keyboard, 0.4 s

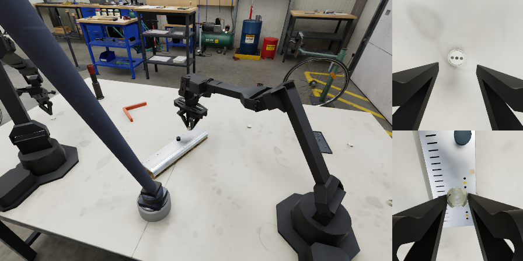R -21 488 674, 2 100 1, -74 0 68, 22. L -724 524 839, -1 100 -3, 65 -1 -76, 40. Camera 571, 0 60 80, 100 -1 0

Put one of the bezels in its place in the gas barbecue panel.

R> a10 f11 w3 q2 x2
